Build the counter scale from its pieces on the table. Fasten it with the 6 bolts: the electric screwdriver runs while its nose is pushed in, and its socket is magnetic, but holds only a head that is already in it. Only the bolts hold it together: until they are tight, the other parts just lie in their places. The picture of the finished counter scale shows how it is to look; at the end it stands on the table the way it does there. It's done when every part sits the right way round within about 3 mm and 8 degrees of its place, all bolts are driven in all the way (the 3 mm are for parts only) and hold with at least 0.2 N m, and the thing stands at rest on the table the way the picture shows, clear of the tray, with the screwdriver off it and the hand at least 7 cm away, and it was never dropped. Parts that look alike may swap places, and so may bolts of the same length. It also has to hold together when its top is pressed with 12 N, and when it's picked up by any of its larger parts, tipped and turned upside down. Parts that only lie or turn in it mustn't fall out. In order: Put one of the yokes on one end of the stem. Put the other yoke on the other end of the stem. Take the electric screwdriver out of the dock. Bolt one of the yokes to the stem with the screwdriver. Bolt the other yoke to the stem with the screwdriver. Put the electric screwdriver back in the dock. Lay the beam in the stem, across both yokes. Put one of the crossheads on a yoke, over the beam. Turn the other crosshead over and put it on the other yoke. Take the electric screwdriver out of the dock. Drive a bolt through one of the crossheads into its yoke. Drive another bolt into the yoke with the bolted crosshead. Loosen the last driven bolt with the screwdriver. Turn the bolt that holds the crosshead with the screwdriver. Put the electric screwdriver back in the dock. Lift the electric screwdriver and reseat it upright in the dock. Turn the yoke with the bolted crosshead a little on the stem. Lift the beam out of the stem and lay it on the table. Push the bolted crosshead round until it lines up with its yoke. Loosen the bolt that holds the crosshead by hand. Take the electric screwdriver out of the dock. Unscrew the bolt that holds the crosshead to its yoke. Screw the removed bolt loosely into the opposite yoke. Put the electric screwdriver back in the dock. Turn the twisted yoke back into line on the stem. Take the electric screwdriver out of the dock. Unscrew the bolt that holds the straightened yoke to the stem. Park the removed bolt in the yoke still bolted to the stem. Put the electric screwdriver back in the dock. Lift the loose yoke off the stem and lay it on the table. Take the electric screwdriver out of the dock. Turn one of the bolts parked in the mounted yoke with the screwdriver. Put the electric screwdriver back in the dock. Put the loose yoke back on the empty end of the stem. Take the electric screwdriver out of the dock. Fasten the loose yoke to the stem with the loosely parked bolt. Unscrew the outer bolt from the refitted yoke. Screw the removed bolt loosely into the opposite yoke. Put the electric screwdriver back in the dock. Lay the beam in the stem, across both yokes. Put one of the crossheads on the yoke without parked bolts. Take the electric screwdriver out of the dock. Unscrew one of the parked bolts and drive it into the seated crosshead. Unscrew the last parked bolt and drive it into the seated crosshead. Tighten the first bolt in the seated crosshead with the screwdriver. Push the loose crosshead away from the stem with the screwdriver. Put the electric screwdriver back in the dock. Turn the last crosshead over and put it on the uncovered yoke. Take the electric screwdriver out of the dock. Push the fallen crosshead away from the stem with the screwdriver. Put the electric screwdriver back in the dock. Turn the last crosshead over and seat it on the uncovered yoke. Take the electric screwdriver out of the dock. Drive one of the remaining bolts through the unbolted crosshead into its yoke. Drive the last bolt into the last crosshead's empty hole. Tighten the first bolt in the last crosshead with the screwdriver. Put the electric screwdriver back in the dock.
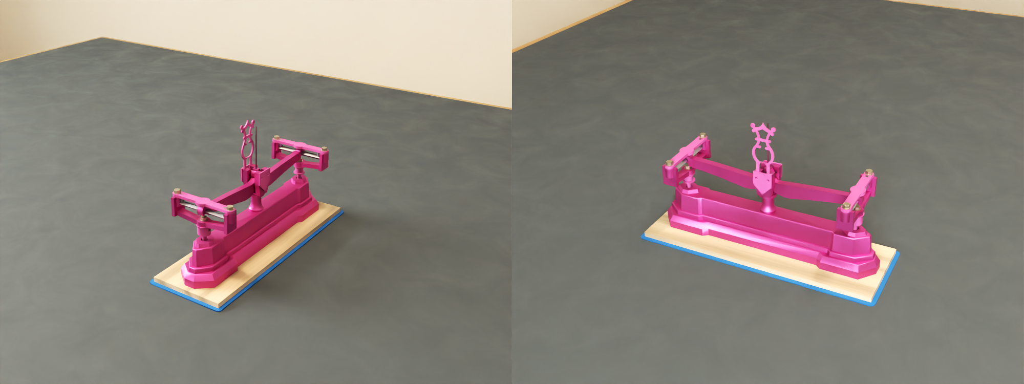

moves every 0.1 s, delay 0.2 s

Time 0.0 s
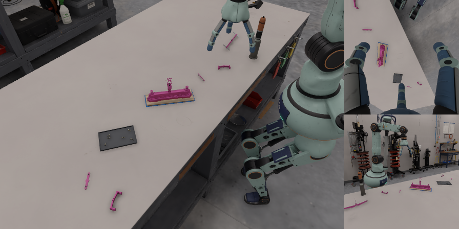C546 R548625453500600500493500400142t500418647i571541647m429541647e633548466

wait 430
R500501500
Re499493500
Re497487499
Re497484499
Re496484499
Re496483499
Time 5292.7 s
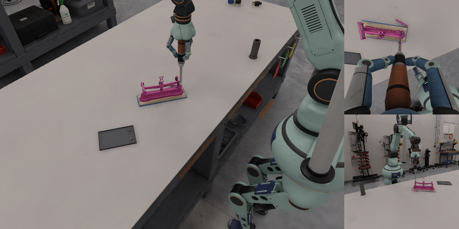C546 R508655476502600500599498489022t500475644i514508642m485508642e574553435

hold
hold
hold
hold
hold
hold
Rm519479483
hold
hold
hold
hold
Ri485484488
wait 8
Ri485485488
hold
hold
hold
hold
hold
Rm518478483
hold
hold
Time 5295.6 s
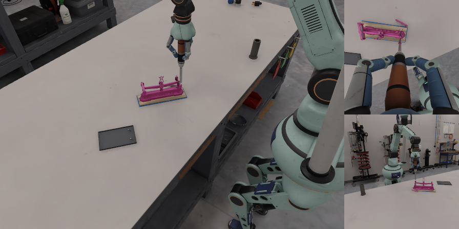C546 R508655476502600500599498488022t500475644i514508642m485508642e574553435

Rt499528484
R500500500
R500501501
R499502501
R499502501
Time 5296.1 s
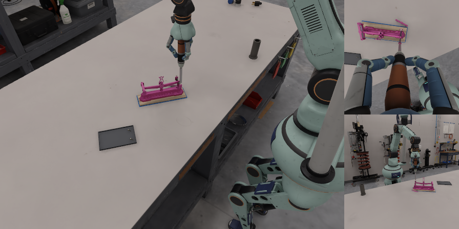C546 R508655476502600500599498488023t500475644i514508642m485508642e573553435

R500502500
R500502500
R500499500
hold
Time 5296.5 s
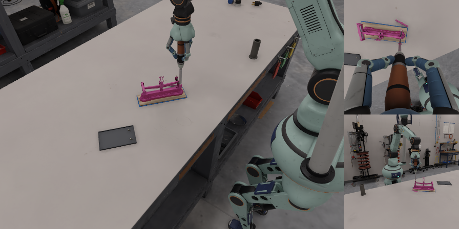C546 R507656476502600500599498488023t500475644i514508642m485508642e573554436

hold
hold
hold
Ri486484489
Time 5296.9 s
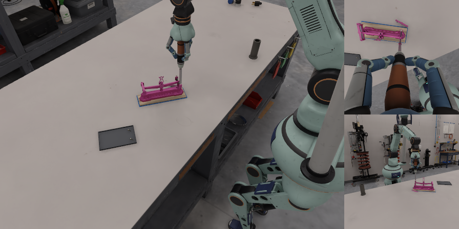C546 R507656476502600500599498488023t500475644i514508642m485508642e573554436

hold
hold
hold
hold
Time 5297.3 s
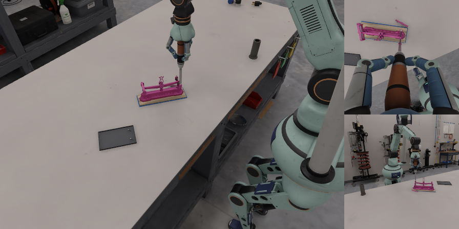C546 R507656476502600500599498488023t500475644i514508642m485507642e573554436

hold
hold
hold
hold
hold
Rt499529484
Rt499529484
Rt499528484
Rt499528484
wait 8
R500499500500498500500
R500500500500492500500
R500500501500484500500
R500500502500472500500
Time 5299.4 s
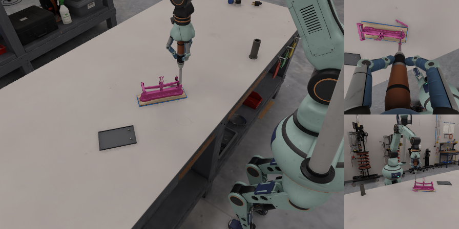C546 R507656476502600500599498490023t500475644i514508642m485507642e573554436

R500500502500461500500
R500500502500457500500t499528484
R499500502500456500500t499528484
R498500502500455500500t499528484
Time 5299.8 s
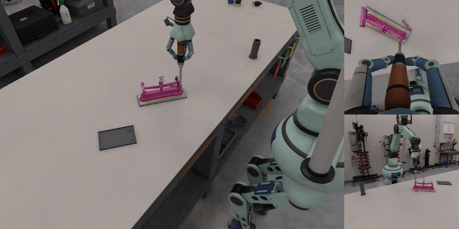C546 R507656477501600501593498538023t500475644i514508642m485507642e573554436

R498500501500456500500t499528484
R498500500500456500500t499528484i486485489
R498500500500455500500t499528484
R498500500500455500500t499529483
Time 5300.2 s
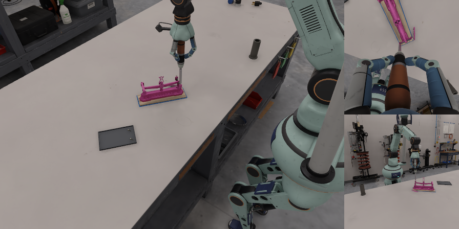C546 R507656478500600501549499587023t500475644i514507642m485507642e573554436

R498500500500456500500t499529483
R498499500500456500500t499528484
R498499500500456500500t499528484
R499499499500455500500t499529483
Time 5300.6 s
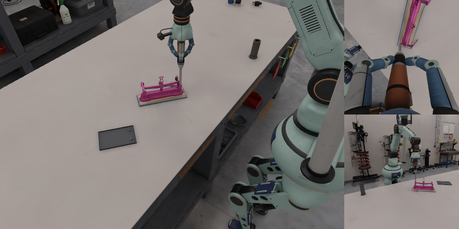C546 R506657478500600501491499600023t500475644i514508642m485507642e572554436

R499498499500455500500t499528484
R499498499500455500500t499528484
R499499499500455500500
R499499498500456500500t499529483i487484489
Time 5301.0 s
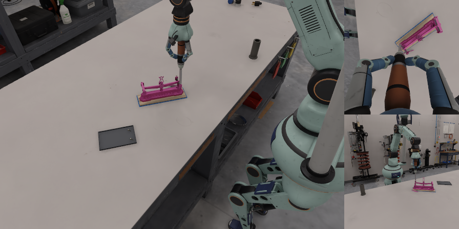C546 R505656477499600500425499566023t500475644i514508642m485507642e572555436

R500498498500456500500t499528484
R500499498500455500500t499528484
R500499498500456500500t499528484
R501499498500456500500t499528484
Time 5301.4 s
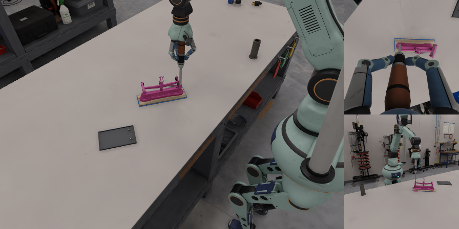C546 R505656476499600499400499503023t500475644i514507642m485507642e572555436

R501499498501456500500t499528484
R501499498501456500500t499528484i486485489
R501499498500456500500t499528484
R502499499500455500500t499528484
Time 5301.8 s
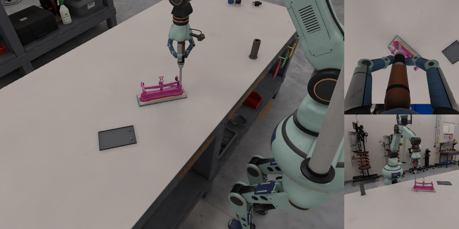C546 R505656476499600499420499440023t500475644i515507642m485507642e572555436

R502499499501456500500t499528484
R502499499501456500500t499528484
R502498499500458500500t499529483
R502498500500465500500t499529483
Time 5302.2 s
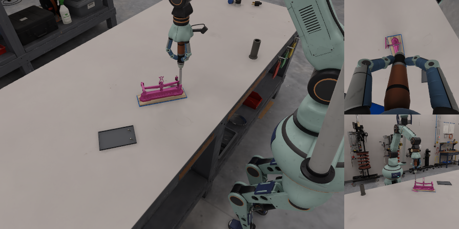C546 R506656475500600499475499403023t500475644i515507642m485507642e572554436

R501499500500475500500t499528484
R500499500500487500500t499528484
Rt499528484
Rt499528484
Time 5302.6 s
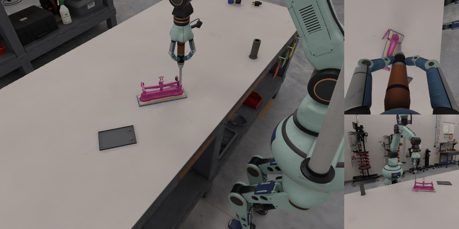C546 R506656475501600499519498402023t500475644i515507642m485507642e572554436

Rt499528484
Rt499529484m517478484
Rt499528484
Rt499528484
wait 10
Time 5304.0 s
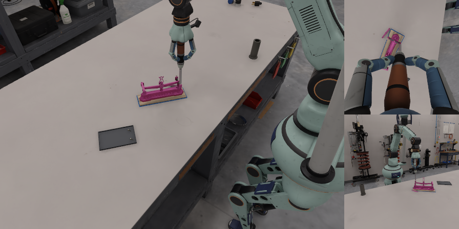C546 R506656475501600499523498403023t500475644i514507642m485507642e572554436

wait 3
Ri487485489
hold
Rt499528484
Rt499528484
Rt499528484
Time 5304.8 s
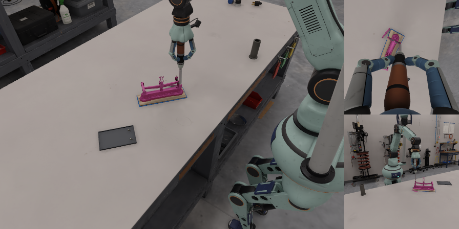C546 R506656475501600499523498403023t500475644i515507642m485507642e572554436

Rt499528484
Rt499528484
Rt499528484
Rt499528484
Rt499528484
Rt499528484
Rt499529484
R500498500t499529484
R500497500t499528484
R500495500t499528484
R500492500t499529483
R501490500500501500500t499528484
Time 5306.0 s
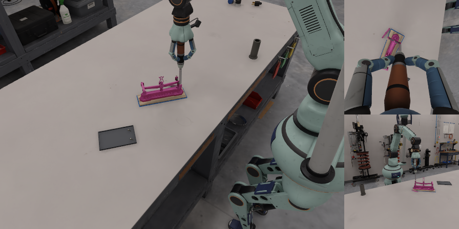C546 R506656475501600499523498403023t500475644i515507642m485507643e572554436

R500489500500505500500t499528484
R499490499501511500500t499528484
R499492499501518500500t499528484
R499495500500524500500t499528484
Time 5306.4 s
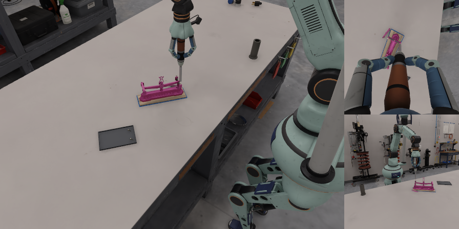C546 R506653475501600499519498402023t500475644i514507642m485507643e573553435

R499498500500529500500t499528484
R499500500500531500500t499528484
R498500500500532500500t499528484
R498500500500533500500t499528484
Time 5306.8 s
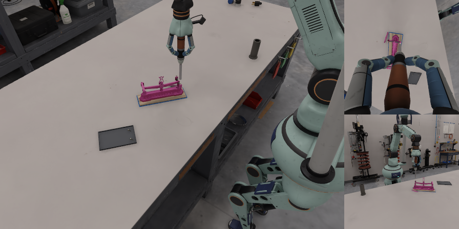C546 R506651475501600499478499402023t500475644i514507642m485507643e574553435

R499501500501533500500t499528484
R499501500501532500500t499528484
R499500500500533500500t499528484
R499500501500533500500t499528484i487486490
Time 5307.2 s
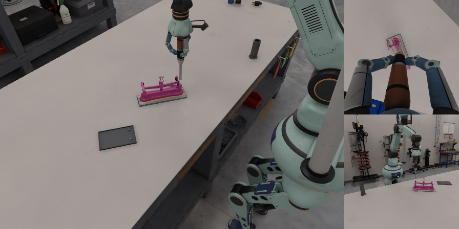C546 R505651475501600500434500425023t500475644i515507642m485507643e573553435

R499500501500533500500t499528484
R500500501500533500500t499529484
R500500501500532500500t499529483
R500500502500532500500t499528484
